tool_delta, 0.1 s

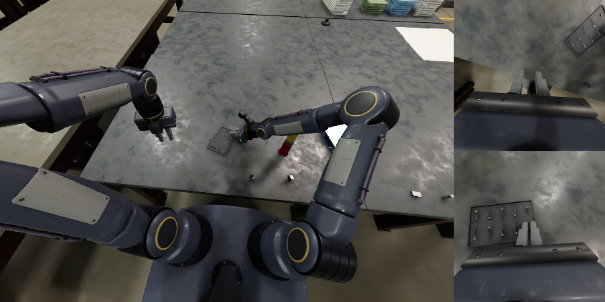R 32 671 506, -56 70 44, 55 -9 83, 5. L -218 489 348, 0 100 -1, 99 0 15, 24. Base. Camera 692, 0 86 51, 100 0 0

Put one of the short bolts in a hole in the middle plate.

R502502499499499501495 L500500500 B500500500
